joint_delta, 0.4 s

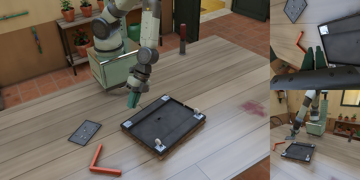R joints -34 42 -36 127 -22 16 19, 392 -114 164, 8 -48 -87, -9 87 -49, 10. Camera 1191 -469 869, -73 35 -58, 48 87 -9

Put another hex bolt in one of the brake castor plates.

R545528432555591391616500
